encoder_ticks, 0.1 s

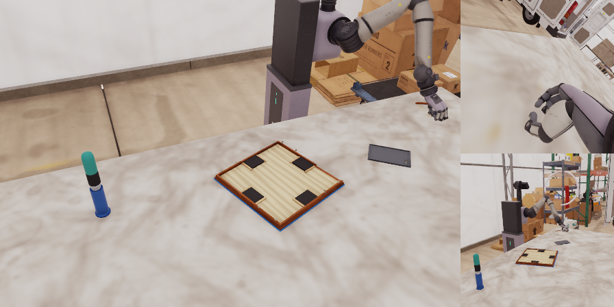R joints 128 10 -52 124 -34 24 88, 315 -489 22, 16 6 -99, 14 -99 -3, 5, tips 14 27 90, 15 52 91, 5 37 62, -8 34 55. Torso joints 664. Base. Camera -943 -1497 914, 27 74 -61, 94 -35 0
3501,2158,1461,3457,1656,2327,3049,5,14,27,90,15,52,91,5,37,62,-8,34,55,664,0,0,2048

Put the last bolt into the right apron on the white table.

3512,2208,1428,3450,1735,2220,3122,5,14,27,90,15,52,92,5,36,62,-9,34,55,664,0,0,2048
